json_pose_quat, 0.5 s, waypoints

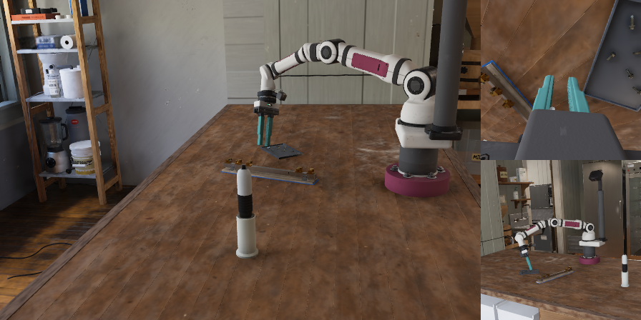R 469 -235 53, 4 38 -92, -76 -58 -27, 18. Camera 206 1356 516, 20 -93 -31, -98 -20 -4
{"arm": {"position": [0.469, -0.235, 0.053], "rotation": [0.184, -0.887, 0.418, 0.062], "gripper": 0.018}}

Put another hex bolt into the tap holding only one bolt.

{"arm": {"position": [0.459, -0.319, 0.035], "rotation": [0.015, -0.956, 0.291, 0.017]}}
